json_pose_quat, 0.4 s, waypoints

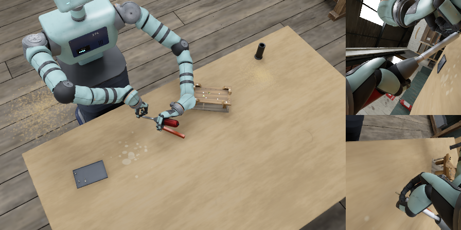R 447 74 59, 32 -26 -91, -22 91 -34, 0, tips 15 34 90, 16 45 91, 6 37 53. L 575 103 111, 39 -73 -56, 8 63 -77, 0, tips 12 -35 102, 17 -39 103, 4 -34 101. Base. Camera 1260 -231 1492, -44 27 -86, 51 86 0
{"right": {"position": [0.447, 0.074, 0.059], "rotation": [0.143, -0.136, 0.968, -0.156], "gripper": 0.000, "thumb": [0.015, 0.034, 0.090], "index": [0.016, 0.045, 0.091], "middle": [0.006, 0.037, 0.053]}, "left": {"position": [0.575, 0.103, 0.111], "rotation": [0.198, -0.051, 0.882, -0.425], "gripper": 0.000, "thumb": [0.012, -0.035, 0.102], "index": [0.017, -0.039, 0.103], "middle": [0.004, -0.034, 0.101]}, "base": [0.000, 0.000, 0.000]}

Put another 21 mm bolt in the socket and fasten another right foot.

{"right": {"position": [0.450, 0.076, 0.062], "rotation": [0.141, -0.135, 0.968, -0.157], "thumb": [0.015, 0.037, 0.088], "index": [0.016, 0.042, 0.090], "middle": [0.006, 0.038, 0.054]}, "left": {"position": [0.575, 0.103, 0.112], "rotation": [0.198, -0.051, 0.883, -0.423], "thumb": [0.018, -0.057, 0.091], "index": [0.015, -0.018, 0.089], "middle": [0.004, -0.032, 0.099]}}
